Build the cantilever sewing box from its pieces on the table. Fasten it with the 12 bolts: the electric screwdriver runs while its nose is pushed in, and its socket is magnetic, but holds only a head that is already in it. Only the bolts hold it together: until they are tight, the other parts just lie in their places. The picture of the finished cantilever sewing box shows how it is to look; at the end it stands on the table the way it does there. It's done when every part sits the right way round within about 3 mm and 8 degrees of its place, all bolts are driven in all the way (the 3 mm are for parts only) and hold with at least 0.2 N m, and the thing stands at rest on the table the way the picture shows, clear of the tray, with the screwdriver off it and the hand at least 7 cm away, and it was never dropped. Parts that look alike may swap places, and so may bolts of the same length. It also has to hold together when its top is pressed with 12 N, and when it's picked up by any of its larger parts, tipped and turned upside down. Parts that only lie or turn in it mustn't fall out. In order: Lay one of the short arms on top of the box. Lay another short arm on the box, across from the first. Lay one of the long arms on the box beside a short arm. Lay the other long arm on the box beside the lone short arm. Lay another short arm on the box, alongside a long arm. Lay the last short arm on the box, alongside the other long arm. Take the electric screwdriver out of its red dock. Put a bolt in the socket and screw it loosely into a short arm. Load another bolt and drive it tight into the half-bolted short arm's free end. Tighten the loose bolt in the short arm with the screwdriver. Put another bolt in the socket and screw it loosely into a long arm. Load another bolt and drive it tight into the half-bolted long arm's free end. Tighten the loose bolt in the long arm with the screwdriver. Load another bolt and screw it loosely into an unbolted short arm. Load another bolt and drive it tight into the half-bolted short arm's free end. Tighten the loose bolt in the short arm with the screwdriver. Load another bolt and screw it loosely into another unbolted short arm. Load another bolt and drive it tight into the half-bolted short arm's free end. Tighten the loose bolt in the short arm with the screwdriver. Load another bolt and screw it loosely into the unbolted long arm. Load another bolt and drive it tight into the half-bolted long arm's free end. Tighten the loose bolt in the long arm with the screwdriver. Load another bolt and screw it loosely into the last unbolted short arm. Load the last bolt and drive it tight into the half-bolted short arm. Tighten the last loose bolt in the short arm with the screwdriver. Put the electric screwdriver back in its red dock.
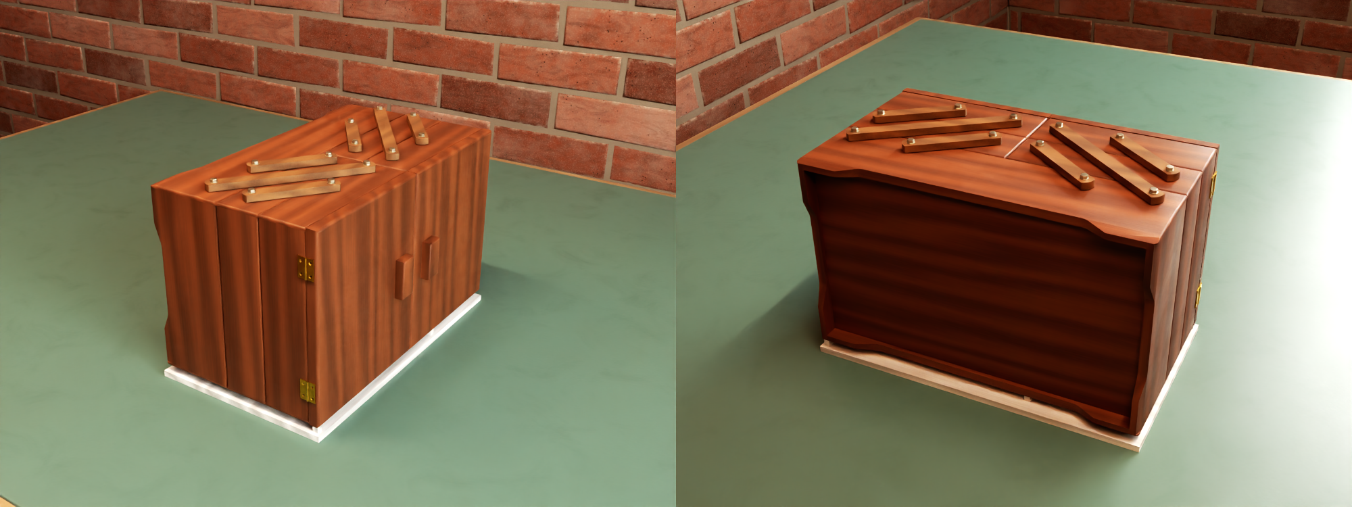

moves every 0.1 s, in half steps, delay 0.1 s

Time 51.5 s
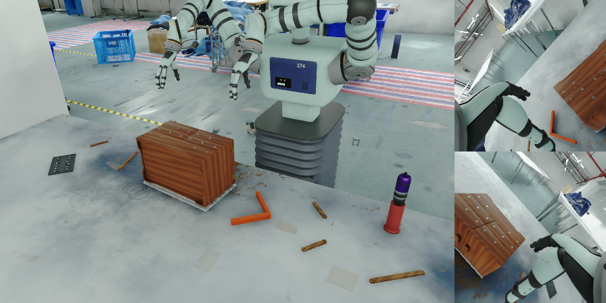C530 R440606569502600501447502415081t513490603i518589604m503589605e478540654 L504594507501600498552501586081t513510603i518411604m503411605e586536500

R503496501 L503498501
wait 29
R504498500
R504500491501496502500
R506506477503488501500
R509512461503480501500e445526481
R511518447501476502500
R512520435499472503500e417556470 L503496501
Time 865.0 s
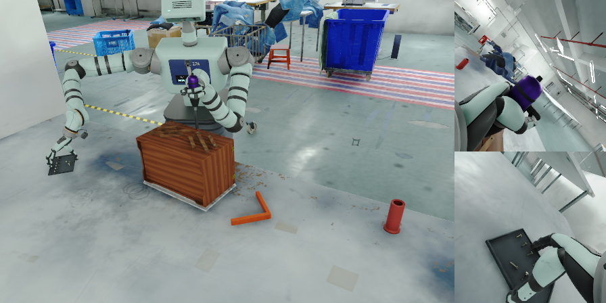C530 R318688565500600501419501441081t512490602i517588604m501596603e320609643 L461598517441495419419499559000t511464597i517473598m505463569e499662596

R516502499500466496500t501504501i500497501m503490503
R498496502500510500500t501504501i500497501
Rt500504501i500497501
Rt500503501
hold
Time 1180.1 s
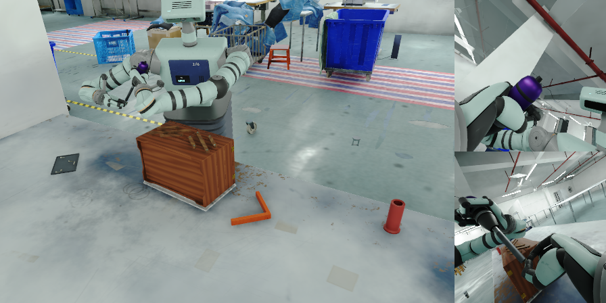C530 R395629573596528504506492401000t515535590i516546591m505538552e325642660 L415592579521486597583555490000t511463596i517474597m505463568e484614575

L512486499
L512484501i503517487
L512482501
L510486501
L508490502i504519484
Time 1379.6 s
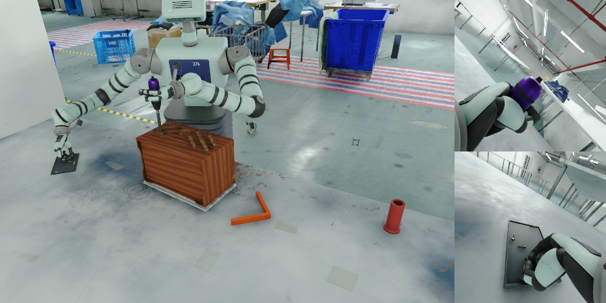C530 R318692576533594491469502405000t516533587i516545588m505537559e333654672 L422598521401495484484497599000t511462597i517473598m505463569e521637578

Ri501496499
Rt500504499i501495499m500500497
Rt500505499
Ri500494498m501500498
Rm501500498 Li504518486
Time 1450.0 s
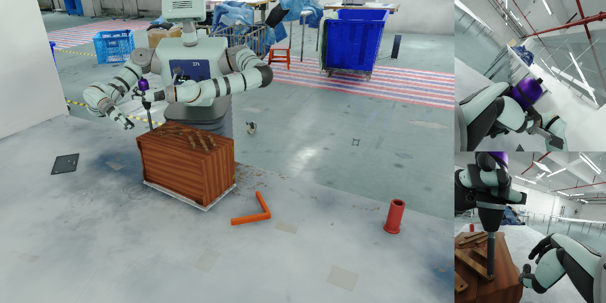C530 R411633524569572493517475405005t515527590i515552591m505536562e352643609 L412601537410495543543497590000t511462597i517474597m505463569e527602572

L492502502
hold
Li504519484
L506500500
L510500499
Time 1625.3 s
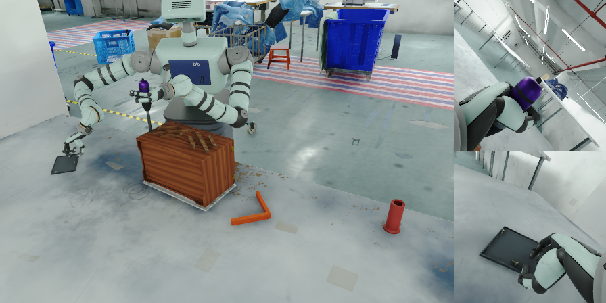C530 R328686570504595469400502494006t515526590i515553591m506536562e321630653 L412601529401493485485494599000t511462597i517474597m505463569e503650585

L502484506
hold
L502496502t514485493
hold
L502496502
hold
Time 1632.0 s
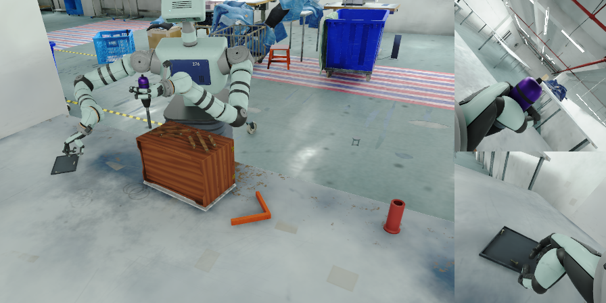C530 R328686570504595469400502494006t515526590i515553591m506536562e321631652 L412598529401493485485494599000t511462596i517474597m505463569e503650585

R501508484 Li503516488
R501512482
R501514486500498500500
R500512492500496500500 Li504518486
R496506498500490500500 Li504518485
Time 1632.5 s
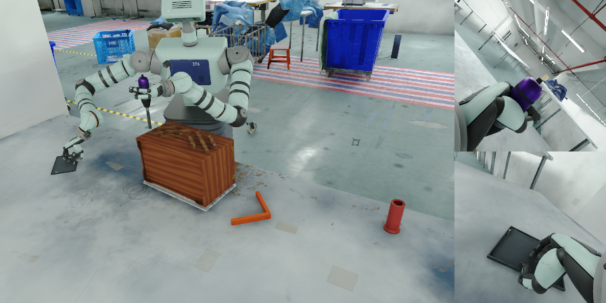C530 R327690565504595470400502493006t515526590i515553591m506536562e323635649 L412598529401493485485494599000t511462596i517473598m505463569e503650585

R494502502498478500500
R492500502498470500500
R490502501500466500500t499500501 Li503517487
R490502499500464500500
R492500498500464500500
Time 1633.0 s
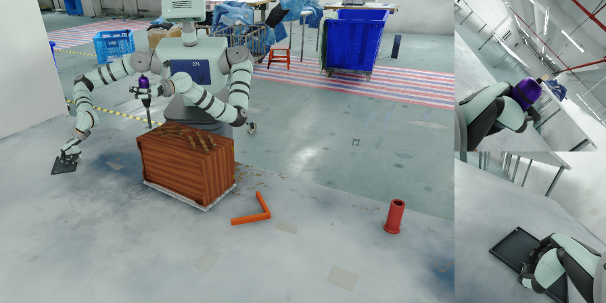C530 R325691565513595472406502466006t516526590i515553591m506536562e321629655 L412598529401493485485494599000t511462596i517473598m505463569e503650585

R494498498500464500500 Li504519485
R494498498500464500500 Li504519484
R494498496498466500500t498500500
R496498494498466500500
R496498494500464500500 Li504517486
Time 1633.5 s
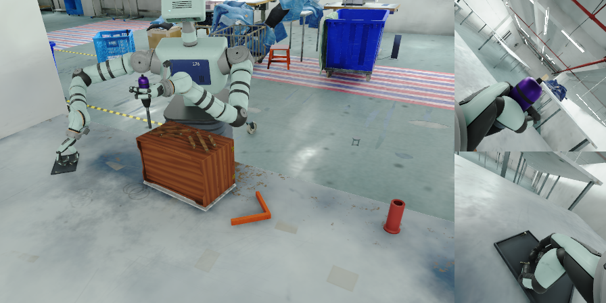C530 R323691564521595477422502437006t515526590i515553591m506536562e319623658 L412598529401493485485494599000t511462596i517474597m505463569e503650585

R496498496500464500500
R496498496500464500500t499499501
R498498494500466498500 Li503516487
R498496494498470500500
R498494496498480500500t500499501
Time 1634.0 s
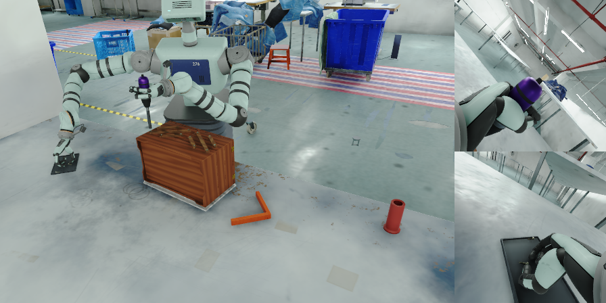C530 R322691562527595485447502415006t514526590i515553591m506536562e318618656 L412598529401493485485494599000t511462596i517474597m505463569e503650585

R498490500500490500500
R500482502502494502500t501504499i500496499
R500476504502492508500t501509496i501492497m500500498
R496478508505484516500t502513493i502489494m500500497
R491484511509480520500t500499501i499502501m500500501
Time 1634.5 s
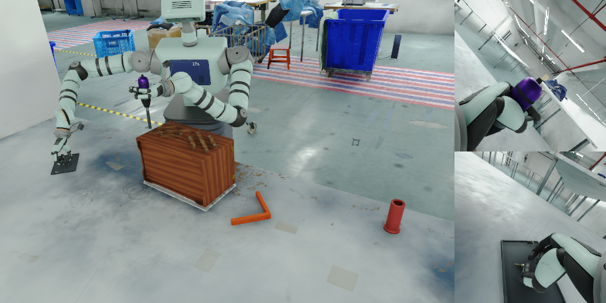C530 R320688562523597490456501410000t515533588i516546589m506536560e318613656 L412598529401493485485494599000t511462596i517474597m505463569e503650585

R492490508509480518500i499505503
R494490506507486512500m500500502
R498492504502494506500m499501501
R502494502500498502500
hold
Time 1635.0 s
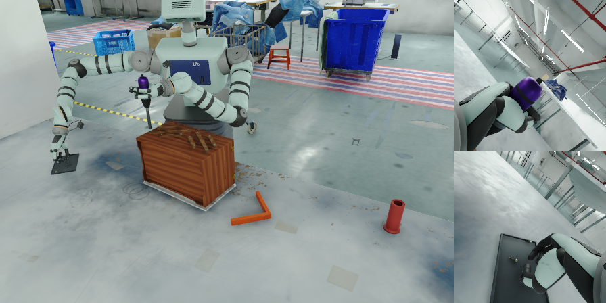C530 R318687564514599497466502406004t514528591i515551592m505537562e318611655 L412598529401493485485494599000t511462596i517474597m505463569e503650585

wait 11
Li503516488
hold
hold
Li504518486
Lt514485494i504518485
hold
hold
Lt514485493i503517487
hold
hold
Li504519485
Li504519484
hold
hold
Li504517486
hold
hold
Li503516487
hold
Lt514485494
hold
hold
hold
hold
Re500530506 Lt514485493
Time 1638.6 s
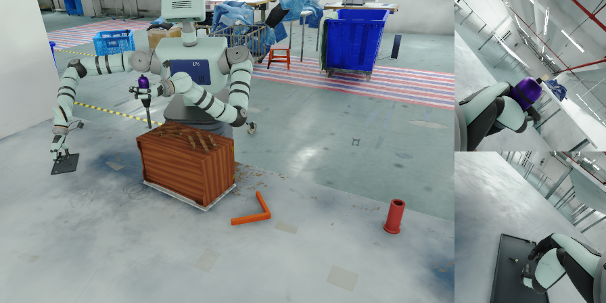C530 R319687564514599497466502406004t514528591i515551592m505537562e318611655 L412598529401493485485494599000t511462596i517474597m505463569e503650585

Re503556516
Re507568518
Re513574517
Re519584513
Re525588509
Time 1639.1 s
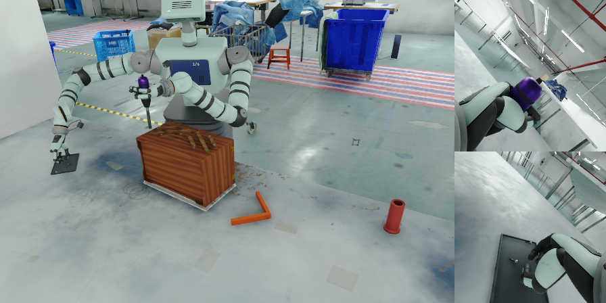C530 R319686564515599497466502406004t514528591i515551592m505537562e320629660 L412598529401493485485494599000t511462596i517474597m505463569e503650585

Re532592502
Re542592496
Re549588487
Re541564484
hold
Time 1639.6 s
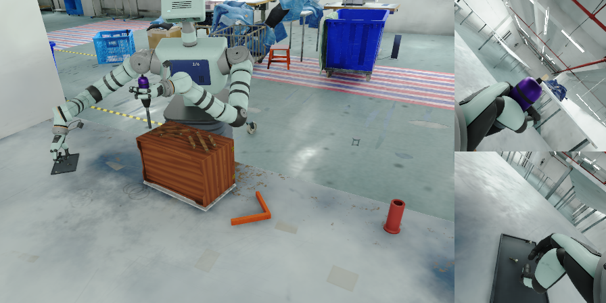C530 R319687564515599497466502406004t514528591i515551592m505537562e330651660 L412598529401493485485494599000t511462596i517474597m505463569e503650585

hold
hold
R502496502
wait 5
Li503516488
hold
hold
Li504518486
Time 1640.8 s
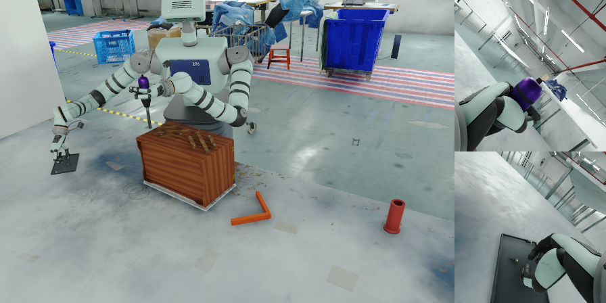C530 R319687564514599497466502406004t514528591i515551592m505537562e331652660 L412598529401493485485494599000t511462596i517473598m505463569e503650585

Lt514485494i504518485
hold
hold
Lt514485493i503517487
hold
hold
Li504519485
Li504519484
hold
hold
Li504517486
hold
hold
Li503516487
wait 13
R504496502500498500500
R508498502500490500500
R512500499500480500500
R516500497500474500500
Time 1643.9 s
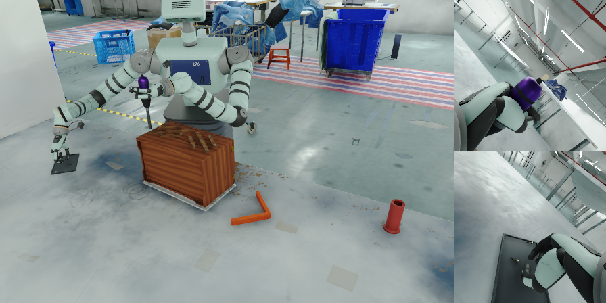C530 R320687564514599498472502404004t514528591i515551592m505537562e331651659 L412598529401493485485494599000t511462596i517474597m505463569e503650585

R516500497498474500500
R514504497498476500500
R512508499500480500500
R508508502500488500500
R504510502
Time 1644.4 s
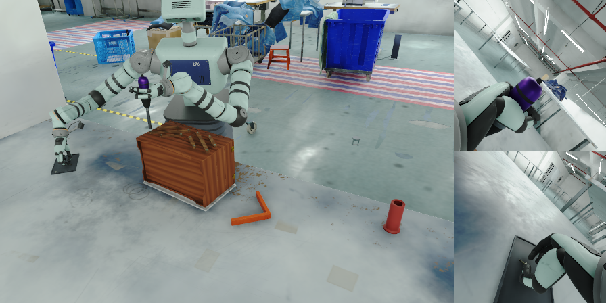C530 R323689563515599501493502400004t514528591i515551592m505537562e331651658 L412598529401493485485494599000t511462596i517474597m505463569e503650585

R502508502
R502504502 Li503516488
hold
R502500502
Rt500501500 Li504518486
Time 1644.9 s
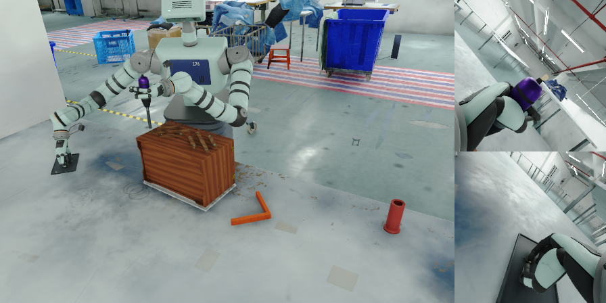C530 R323691563515599501494502400003t514528590i515551591m505537562e331652657 L412598529401493485485494599000t511462596i517473598m505463569e503650585

Rt500503499i500497499m500500499 Lt514485494i504518485
Rt501506498i501495498m500500497
hold
Rm500500497 Lt514485493i503517487
Rt500503499i500498499m500500497
Ri500498500
